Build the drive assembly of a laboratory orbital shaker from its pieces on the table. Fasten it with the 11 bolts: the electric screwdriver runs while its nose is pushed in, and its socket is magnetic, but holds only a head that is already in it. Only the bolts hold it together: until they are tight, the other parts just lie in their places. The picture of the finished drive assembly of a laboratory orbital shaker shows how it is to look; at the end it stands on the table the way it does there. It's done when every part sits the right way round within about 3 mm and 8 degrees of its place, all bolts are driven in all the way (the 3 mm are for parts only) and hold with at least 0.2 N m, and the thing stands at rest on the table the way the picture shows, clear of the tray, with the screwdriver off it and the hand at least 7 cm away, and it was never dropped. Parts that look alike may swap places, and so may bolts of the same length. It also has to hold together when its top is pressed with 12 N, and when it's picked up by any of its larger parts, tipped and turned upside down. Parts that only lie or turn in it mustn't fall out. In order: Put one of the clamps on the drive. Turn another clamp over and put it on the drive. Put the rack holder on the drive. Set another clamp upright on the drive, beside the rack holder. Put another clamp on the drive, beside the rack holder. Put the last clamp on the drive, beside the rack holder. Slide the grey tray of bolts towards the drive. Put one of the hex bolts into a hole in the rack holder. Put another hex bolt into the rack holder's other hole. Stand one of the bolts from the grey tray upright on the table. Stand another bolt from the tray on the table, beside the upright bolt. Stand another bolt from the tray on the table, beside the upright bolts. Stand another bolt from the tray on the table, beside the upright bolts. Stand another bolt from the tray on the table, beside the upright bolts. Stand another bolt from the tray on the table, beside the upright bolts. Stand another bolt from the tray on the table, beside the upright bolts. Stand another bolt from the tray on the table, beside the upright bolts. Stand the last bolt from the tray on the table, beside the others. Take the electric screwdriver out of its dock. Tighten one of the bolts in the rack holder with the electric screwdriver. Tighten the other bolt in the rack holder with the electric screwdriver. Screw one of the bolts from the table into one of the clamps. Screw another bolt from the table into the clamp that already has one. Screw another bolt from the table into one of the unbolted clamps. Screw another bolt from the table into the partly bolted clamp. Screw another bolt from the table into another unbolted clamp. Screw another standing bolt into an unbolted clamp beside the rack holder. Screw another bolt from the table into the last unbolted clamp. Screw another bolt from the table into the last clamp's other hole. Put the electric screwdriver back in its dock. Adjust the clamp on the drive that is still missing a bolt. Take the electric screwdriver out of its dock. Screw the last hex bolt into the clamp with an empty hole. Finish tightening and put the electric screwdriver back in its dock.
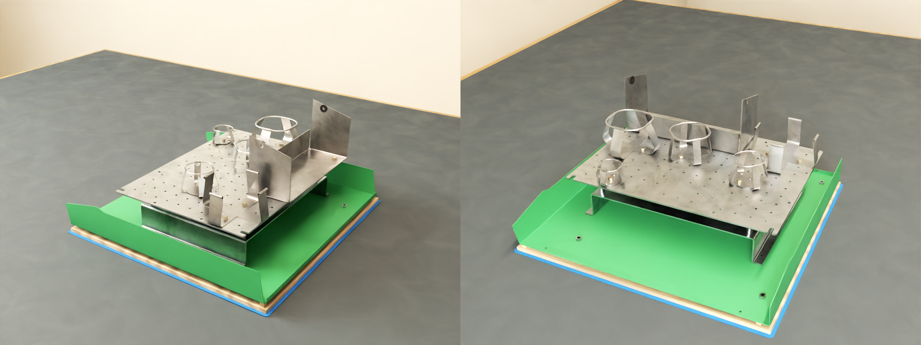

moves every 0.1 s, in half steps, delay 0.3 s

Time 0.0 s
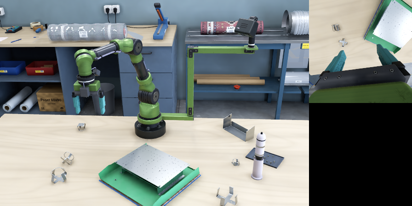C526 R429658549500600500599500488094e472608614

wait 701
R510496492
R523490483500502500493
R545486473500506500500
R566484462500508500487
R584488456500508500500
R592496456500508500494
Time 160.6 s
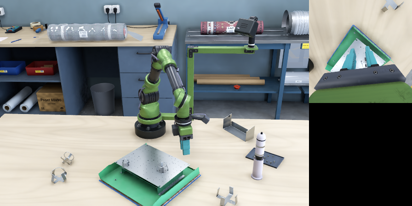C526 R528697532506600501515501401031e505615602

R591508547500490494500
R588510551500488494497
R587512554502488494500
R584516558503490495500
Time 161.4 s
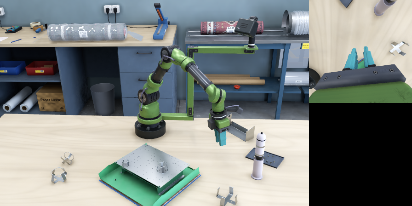C526 R567701551513599505532501405022e516616606

R569512576501490496500
R564512579502488494500e510504501
R561514583503488495500e507506496
R557516582503490495500e512508495
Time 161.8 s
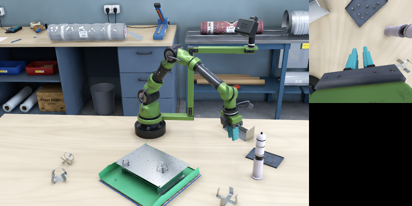C526 R584704566516599507539500408019e520617608

R558518586503490495500e517512498
R557518588502490494500e520514495
R552522584502490494500e520518489
R541526577503492497500e520520489
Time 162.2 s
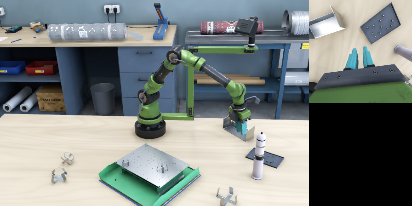C526 R597707584518598510546500411019e522619608

R528526559503494497500e518518488
R519520538
R510512517501498498500
hold
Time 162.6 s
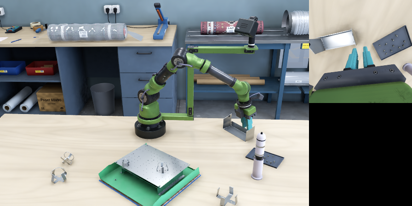C526 R608712601521597513552500415019e527622607

hold
hold
hold
hold
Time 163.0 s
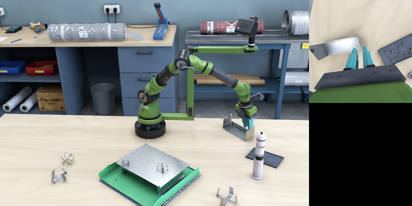C526 R610715607522597514554500416019e529624606

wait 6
R500502500
R501514498
R501526498
R502534499
R504534501
R502530501
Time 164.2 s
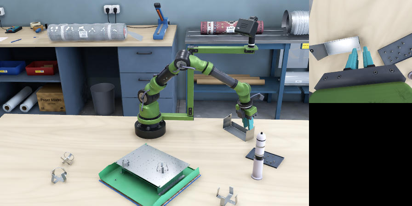C526 R610716606522597514554500416019e529624606

R502522501
R502514501
hold
R500500500
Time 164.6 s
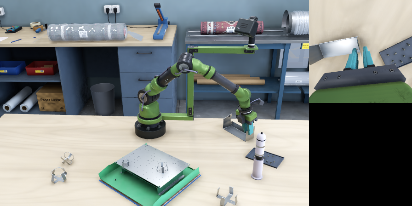C526 R611723606522597514554500416019e532627605

hold
Re503494513
hold
hold
hold
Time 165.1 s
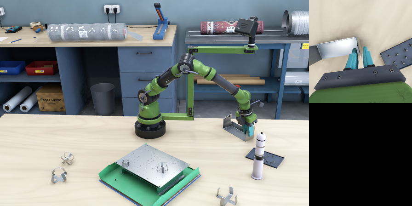C526 R611725607522597514554500416019e533628604

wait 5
R500500500500500500481
hold
hold
Re498502493
hold
hold
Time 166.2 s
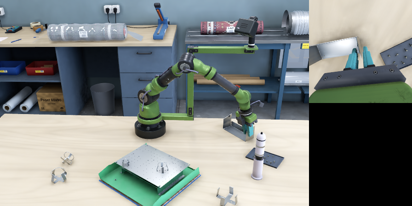C526 R611724607522597514554500416019e533627606

hold
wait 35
R500492500
R498478499e488494493
R495460495500496500500
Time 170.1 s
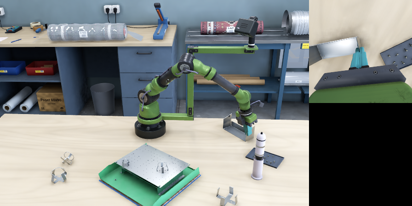C526 R611724607522597514554500416001e533628605

R486448484502490501500
R473444468502476501500
R457450453500462500500
R438460444500452500500
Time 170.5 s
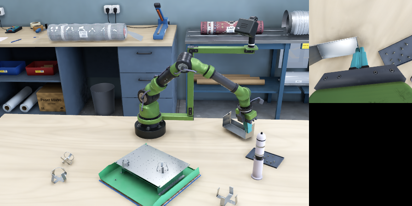C526 R610719606522597514556500417001e531626604

R424470442502446501500
R417478440502442501500
R412482441502440501500
R412484441502440501500
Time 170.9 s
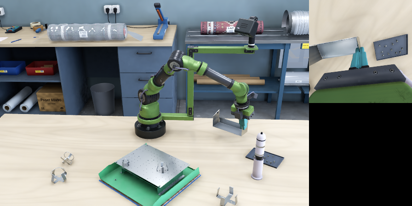C526 R599709595517597519577499437001e522623600

R410484441501442502500
R410480443501440502500
R409478445501438502500
R409478447501436502500
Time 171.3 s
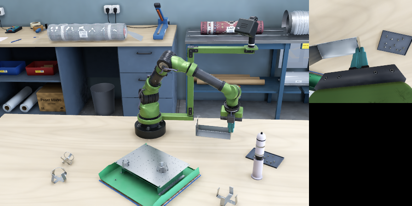C526 R581705582507597525597499476001e511621595

R406476448501436502500
R405476452500434500500
R402478455500430500500e457488507
R401478459501428502500
